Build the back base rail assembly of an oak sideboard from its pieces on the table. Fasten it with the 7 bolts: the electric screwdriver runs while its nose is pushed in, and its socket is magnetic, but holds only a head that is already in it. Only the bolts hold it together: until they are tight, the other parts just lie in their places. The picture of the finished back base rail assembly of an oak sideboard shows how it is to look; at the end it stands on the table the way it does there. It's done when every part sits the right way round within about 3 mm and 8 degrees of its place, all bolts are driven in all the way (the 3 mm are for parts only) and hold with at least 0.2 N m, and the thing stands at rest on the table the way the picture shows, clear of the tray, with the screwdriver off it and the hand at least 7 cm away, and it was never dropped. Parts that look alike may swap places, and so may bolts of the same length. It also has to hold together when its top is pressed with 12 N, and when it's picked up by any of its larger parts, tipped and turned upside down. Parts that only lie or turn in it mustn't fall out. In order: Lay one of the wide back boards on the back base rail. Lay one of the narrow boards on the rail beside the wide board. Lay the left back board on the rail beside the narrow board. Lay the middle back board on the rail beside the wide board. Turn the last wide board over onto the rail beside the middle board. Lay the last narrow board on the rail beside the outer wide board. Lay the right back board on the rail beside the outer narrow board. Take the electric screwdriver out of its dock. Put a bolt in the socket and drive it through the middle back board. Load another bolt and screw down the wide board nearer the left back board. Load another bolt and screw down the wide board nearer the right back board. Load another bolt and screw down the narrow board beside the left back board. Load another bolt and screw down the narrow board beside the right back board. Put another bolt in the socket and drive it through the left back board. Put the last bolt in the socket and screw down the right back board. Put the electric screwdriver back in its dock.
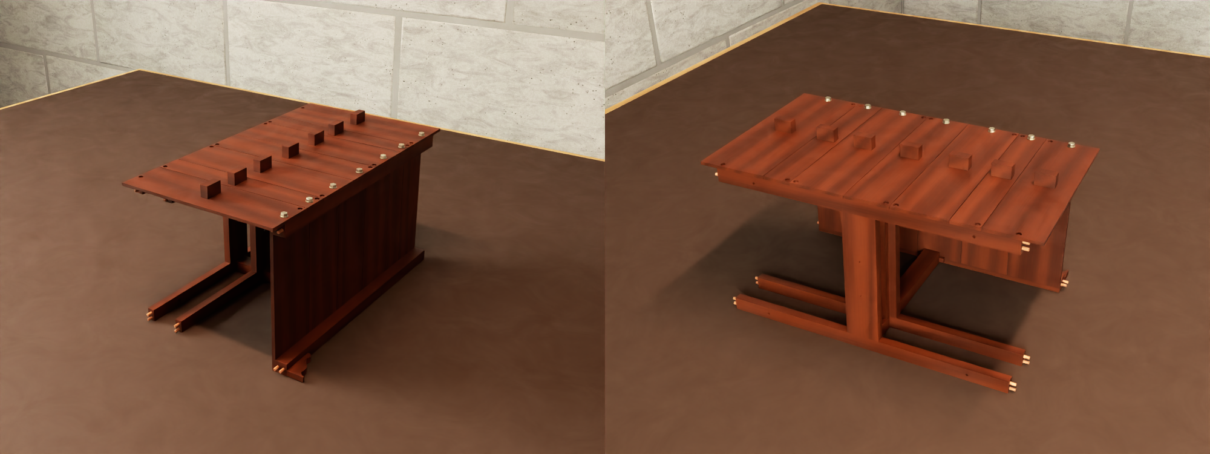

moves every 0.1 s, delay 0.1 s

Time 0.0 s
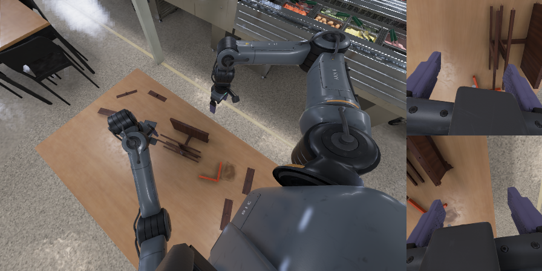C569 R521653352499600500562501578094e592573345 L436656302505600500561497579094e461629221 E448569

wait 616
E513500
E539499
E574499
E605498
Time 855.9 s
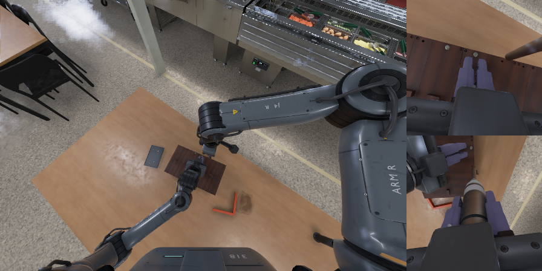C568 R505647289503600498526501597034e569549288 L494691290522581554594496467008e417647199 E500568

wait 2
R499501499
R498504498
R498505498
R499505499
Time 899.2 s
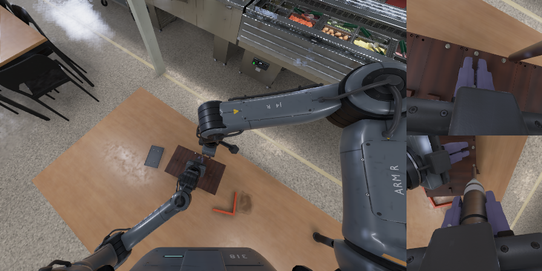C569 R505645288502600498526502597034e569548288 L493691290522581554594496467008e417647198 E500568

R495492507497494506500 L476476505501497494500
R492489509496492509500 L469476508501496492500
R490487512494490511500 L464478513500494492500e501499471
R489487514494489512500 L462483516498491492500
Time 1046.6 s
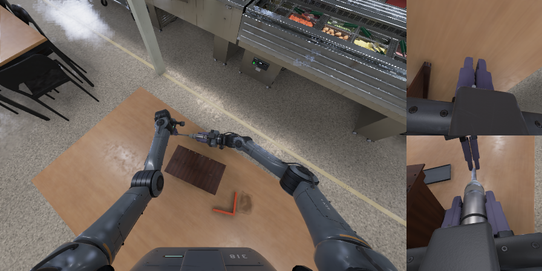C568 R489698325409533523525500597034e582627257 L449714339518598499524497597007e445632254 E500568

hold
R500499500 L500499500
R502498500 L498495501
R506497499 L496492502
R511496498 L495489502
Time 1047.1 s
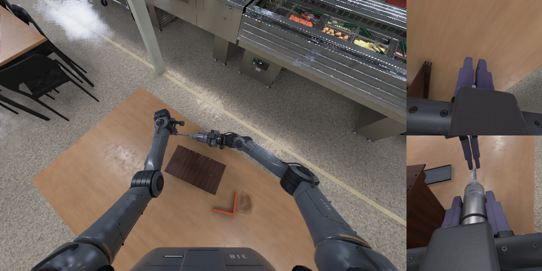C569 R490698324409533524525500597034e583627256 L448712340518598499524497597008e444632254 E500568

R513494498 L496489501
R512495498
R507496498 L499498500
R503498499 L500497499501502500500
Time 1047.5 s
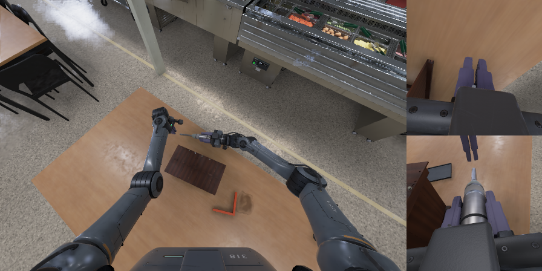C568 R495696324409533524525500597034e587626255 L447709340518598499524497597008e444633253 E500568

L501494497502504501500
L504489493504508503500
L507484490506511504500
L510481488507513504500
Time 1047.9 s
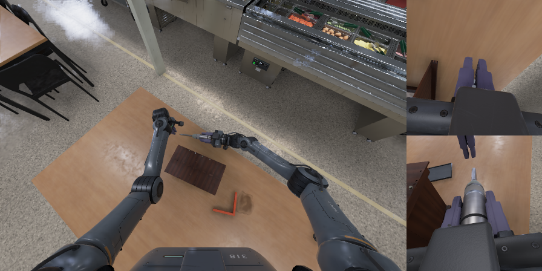C568 R495696323409533523525500597034e588626255 L449704337515599503534492594008e444638246 E500568

L510479487507515504500
L510477486507516504500
R500499500 L511477485506516505500
L512479486506516505500
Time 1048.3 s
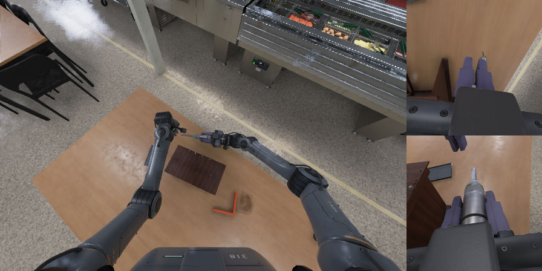C568 R495696323409533523525500597034e588626255 L453696331510599510553486583008e442642237 E500568

R501498500 L512481487506517504500
R502493501499499501500 L512483486506517504500
R505486502498497503500 L514486485507517503500
R508474504497494505500 L516489485507517503500
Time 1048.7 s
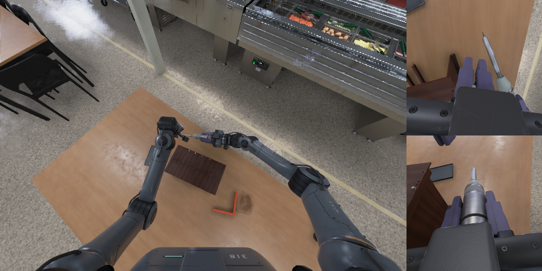C569 R496694323408533522524501597034e589625255 L459687325507598517574483566008e438646229 E500568

R512465505496491506500 L517491485506516504500
R516456508496489507500 L517493486506516504500
R518452509495488508500 L516496486506517503500
R519451506495487508500 L516496485506517502500
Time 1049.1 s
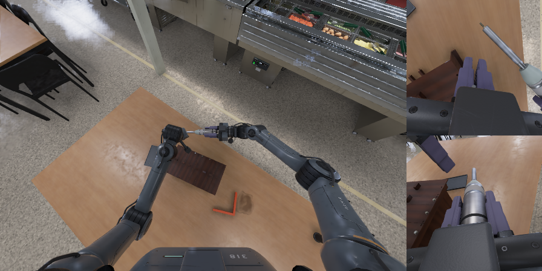C568 R502678326403525507509509599034e593618260 L466684318506596526589483543008e433648221 E500568

R519453503496486507500 L517496484506516502500
R517457501496485506500e499467524 L518497484507516503500
R515463500496484505500 L517499484507516503500
R513472498497484503500 L517500482506516502500
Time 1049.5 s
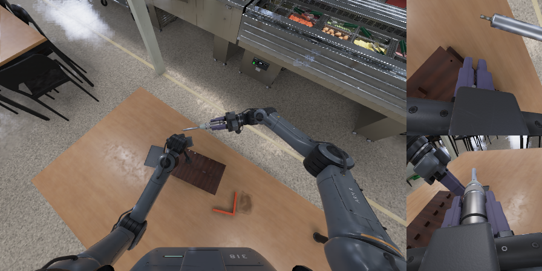C568 R511657328403515481483516597034e592602273 L475682310510594534598484515008e426648212 E500568

R511481496499484500500 L518499482507516501500
R506490492500485497500 L519499481507516502500
R501497490502486493500 L518500482507516502500e474496498
R497503488503489489500 L519499482508516501500
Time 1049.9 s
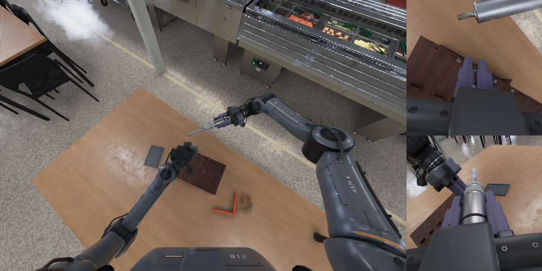C568 R514652326409517462465517592034e586593280 L482682303515591540599487492008e420648209 E500568

R494506488504492487500 L520499482508516501500
R494507487505494485500 L522500481508516500500
R494505489505496484500 L522503480508515500500
R495502490505498483500 L521505480508514500500
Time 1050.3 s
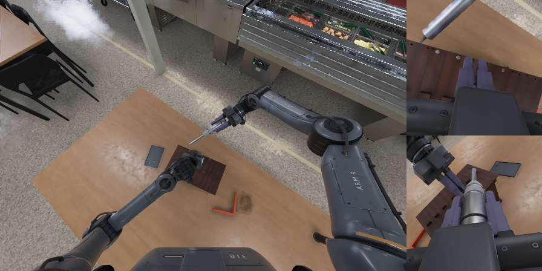C568 R512654321420539454459519589034e584584283 L491682294524586546594491467008e406644213 E500568

R495500490505500483500 L519508481508514500500
R496498491504501484500 L517512483507511500500
R498497492504502484500 L513514487505508500500
R500494494504502484500 L507512493
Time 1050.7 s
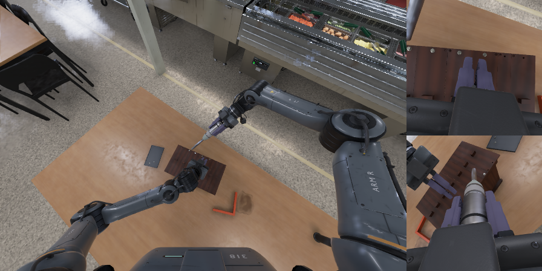C568 R510654316433562458464523591034e588577283 L499686286533580550587496450008e397638223 E500568

R502492493504503484500 L503510497501502500500
R502489493504503485500
R503487493504504485500
R504487492504505484500
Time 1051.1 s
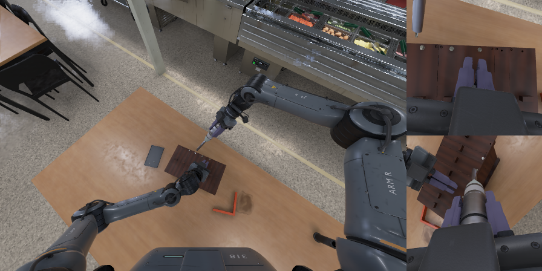C569 R510650313449579466475524594034e590569283 L501690285534579550585497447008e397638224 E500568

R505486490504505484500
R505486487504506485500
R505487485504507485500
R506488482505508486500
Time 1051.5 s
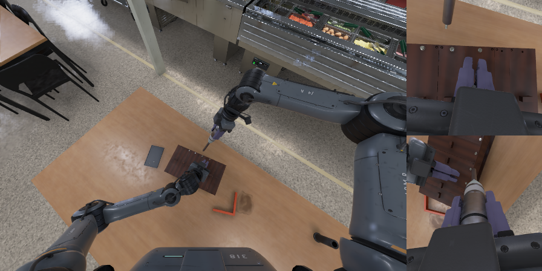C568 R512643306470593478492521597034e590560283 L501689285534579550585497447008e397638224 E500568

R506490480505509487500
R506493478505510487500e495486501
R505497476505510488500e491481501 Le500500499
R504502474506511490500e489481502
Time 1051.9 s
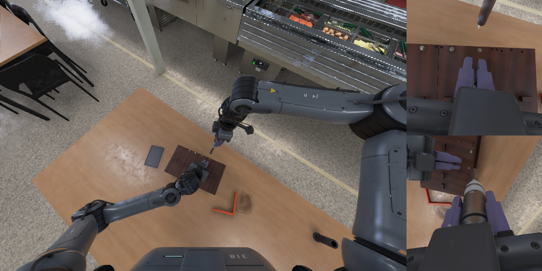C569 R514640298485598488507513599034e589556283 L501690285534579550585497447008e397638224 E500568

R504506472505511491500 L500501500e500503500
R503507476504509492500e484490503
R502510480503507494500e482488503
R500507489502504497500
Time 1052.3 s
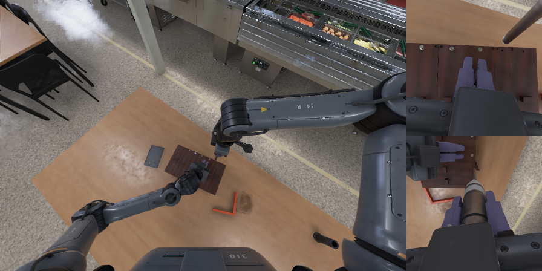C569 R515643286497600497523503597034e584550284 L501690285534579550585497447008e397638224 E500568

R500507495501502499500
hold
R500500500
hold
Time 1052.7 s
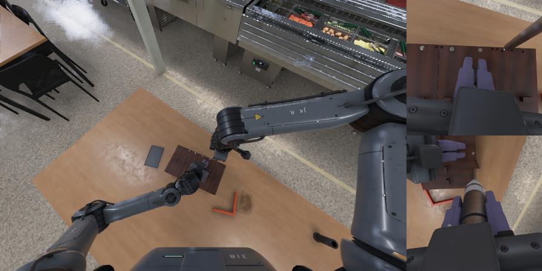C568 R514646284499600499526501597034e581549285 L501690285534579550585497447008e397638224 E500568

hold
R500499500500500499500
hold
hold
hold
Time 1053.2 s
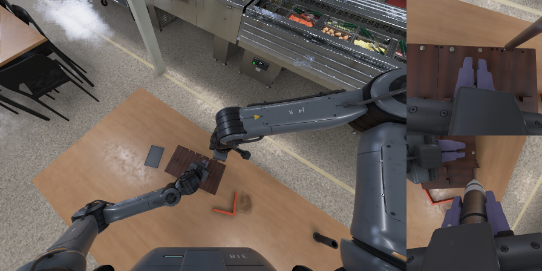C568 R514646284499600499526501597034e580549285 L501690285534579550585497447008e397638224 E500568

hold
hold
hold
hold
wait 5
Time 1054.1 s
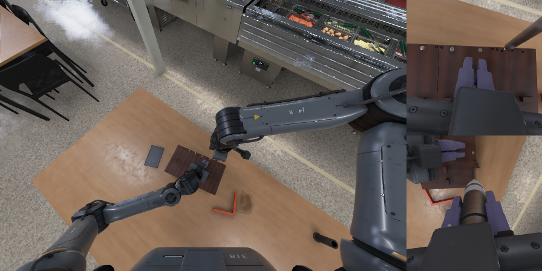C568 R514646284499600499526501597034e580549285 L501690285534579550585497447008e397638224 E500568

hold
hold
hold
hold
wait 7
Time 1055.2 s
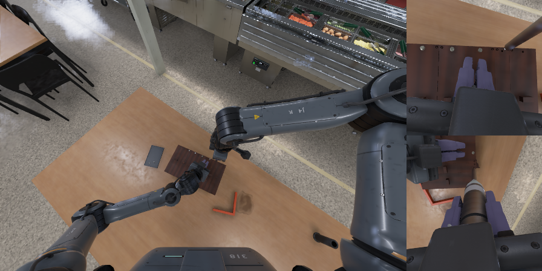C568 R514646284499600499526501597034e580549285 L501690285534579550585497447008e397638224 E500568

hold
hold
hold
hold
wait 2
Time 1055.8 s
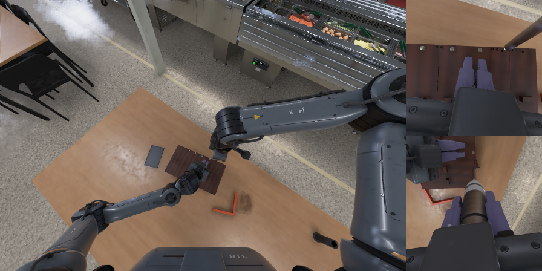C568 R514646284499600499526501597034e580549285 L501690285534579550585497447008e397638224 E500568

hold
hold
hold
hold
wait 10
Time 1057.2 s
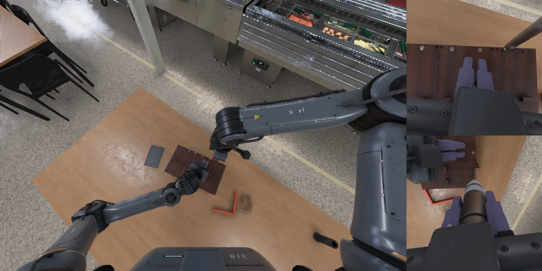C568 R514646284499600499526501597034e580549285 L501690285534579550585497447008e397638224 E500568

hold
hold
hold
hold
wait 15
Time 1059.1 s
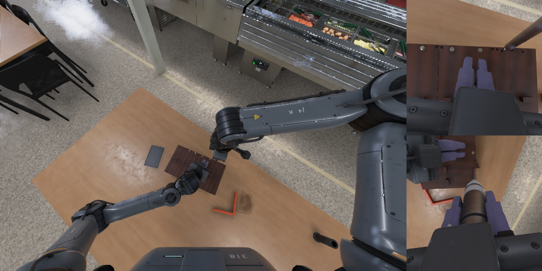C568 R514646284499600499526501597034e580549285 L501690285534579550585497447008e397638224 E500568

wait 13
R500500500
R500502501
R500504501
R500505500
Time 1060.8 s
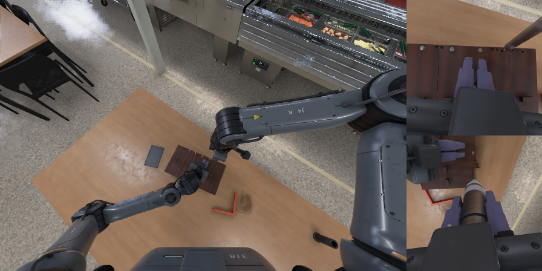C568 R514647284499600499526501597034e580550286 L501690285534579550585497447008e397638224 E500568

R500504500
R500503500
hold
R499500500
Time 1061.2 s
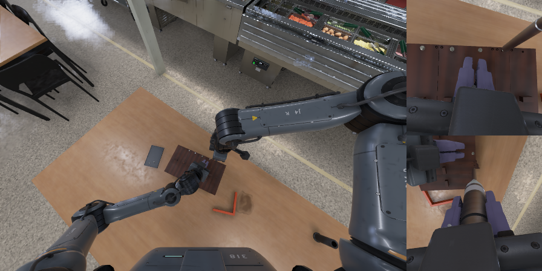C568 R515649284499600499526501597034e580551286 L501690285534579550585497447008e397638224 E500568

R499500501
hold
hold
hold
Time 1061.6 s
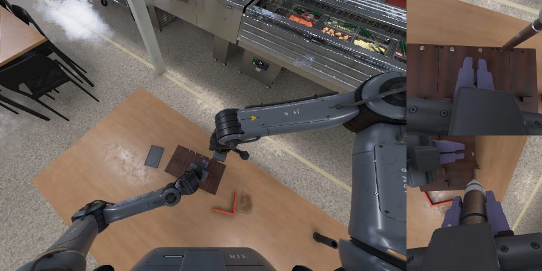C568 R514650284499600499526501597034e580552286 L501690285534579550585497447008e397638224 E500568

R499500500
hold
R500500500
R500501499
hold
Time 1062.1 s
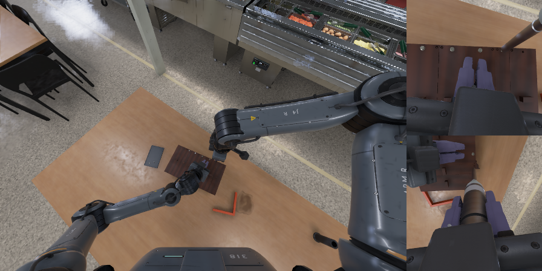C568 R514650284500600499526501597034e579552286 L501690285534579550585497447008e397638224 E500568

R500502500
hold
hold
hold
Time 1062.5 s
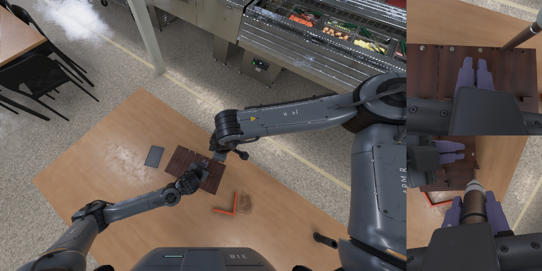C568 R514650284499600499526501597034e580552286 L501690285534579550585497447008e397638224 E500568

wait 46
L500501500
L499502500
L499504500
R500499501 L499506501
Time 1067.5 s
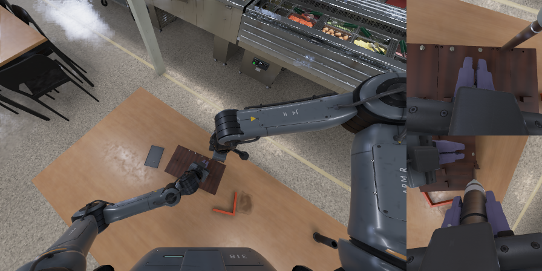C568 R514650284499600499526501597034e579552286 L501691285534579550585497447008e397638224 E500568

R500500501 L500506500
R500501501 L500504500
R500502500 L500502500
R500502500 L500501500
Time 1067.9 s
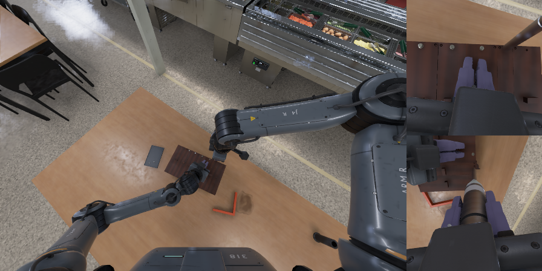C568 R514651284499600499526501597034e579553286 L500693285534579550585497447008e397638223 E500568

R500503500
R500504500
R500504500
hold
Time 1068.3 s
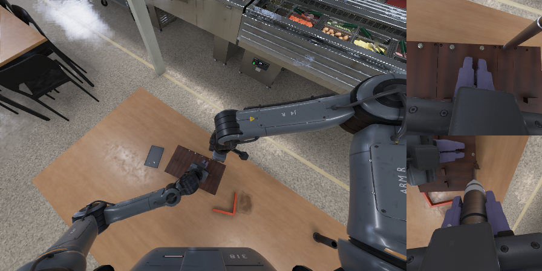C568 R514652284500600499526501597034e579553286 L500693285534579550585497447008e397638223 E500568

R500504500
hold
hold
hold
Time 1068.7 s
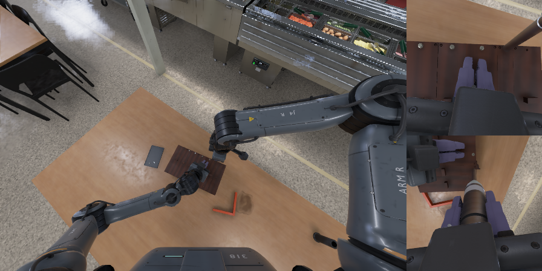C568 R514652284500600498526502597034e579553286 L500693285534579550585497447008e397638223 E500568

hold
hold
hold
R500504501
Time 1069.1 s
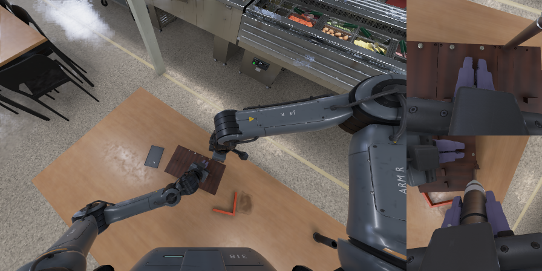C568 R514652284500600498526502597034e579553286 L500693285534579550585497447008e397638223 E500568

hold
R501503500
hold
hold
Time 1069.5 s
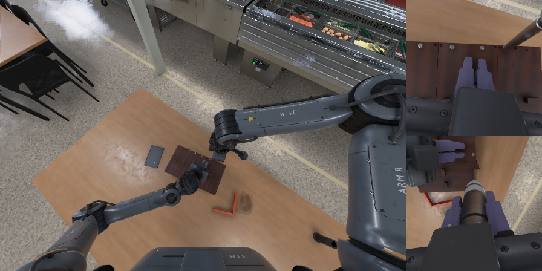C568 R514652285500600498526502597034e579554286 L500693285534579550585497447008e397638223 E500568

hold
hold
hold
hold
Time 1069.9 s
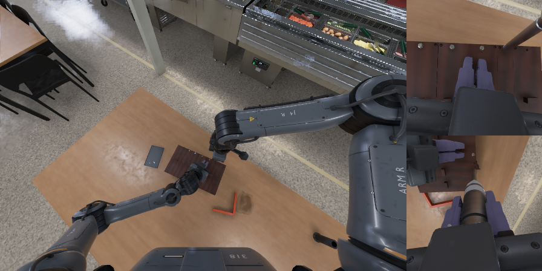C568 R514652284499600498526502597034e579554286 L500693285534579550585497447008e397638223 E500568

hold
R500503501
hold
R500504500
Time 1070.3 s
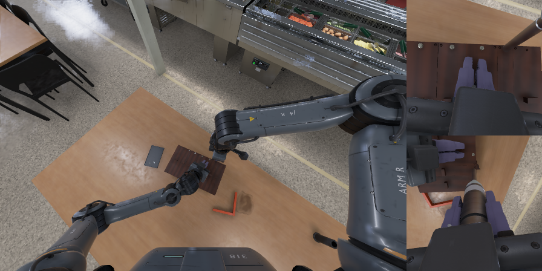C568 R514652285500600498526502597034e579554286 L500693285534579550585497447008e397638223 E500568

hold
hold
hold
hold
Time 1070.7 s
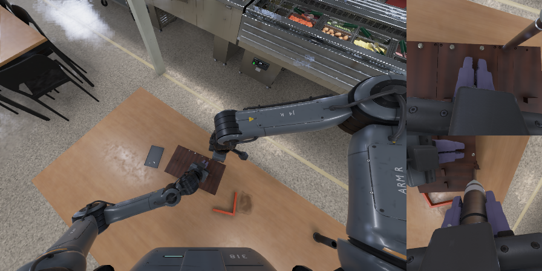C568 R514652285500600498526502597034e579554286 L500693285534579550585497447008e397638223 E500568

hold
R500504500
hold
hold
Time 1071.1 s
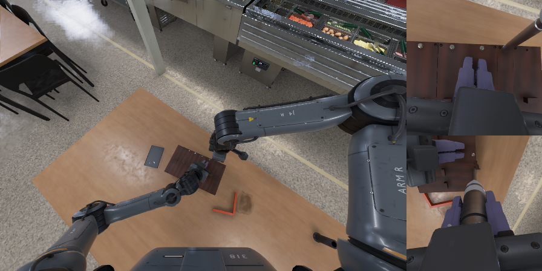C568 R514653284500600498526502597034e579554286 L500693285534579550585497447008e397638223 E500568

hold
hold
R500504500
hold
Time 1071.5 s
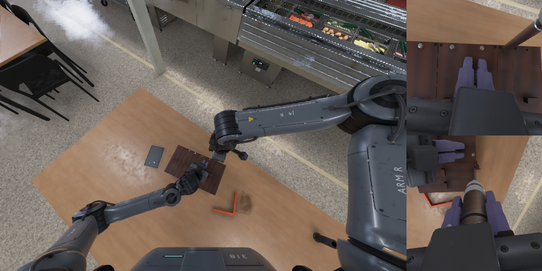C568 R514653284500600498526502597034e579554286 L500693285534579550585497447008e397638223 E500568

hold
hold
hold
hold
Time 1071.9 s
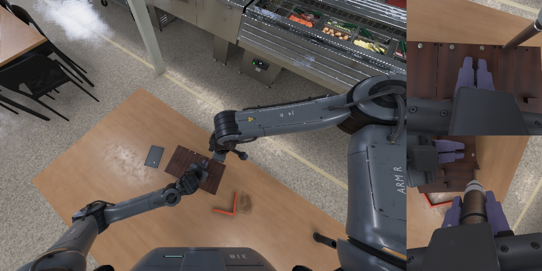C568 R514653284500600498526502597034e579554286 L500693285534579550585497447008e397638223 E500568

hold
hold
hold
hold
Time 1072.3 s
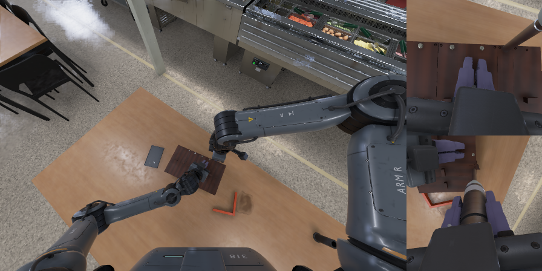C568 R514653284500600498526502597034e579554286 L500693285534579550585497447008e397638223 E500568

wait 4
R500502501
R500500501
R500499500
R499500500
R499500500
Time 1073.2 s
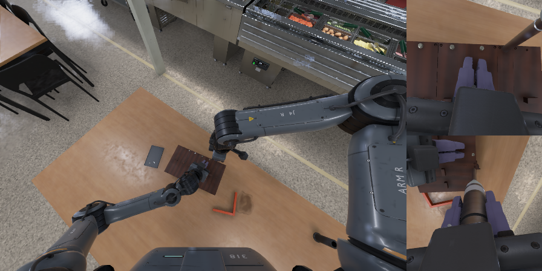C568 R514652284500600498526502597034e579554286 L500693285534579550585497447008e397638223 E500568

hold
hold
hold
hold
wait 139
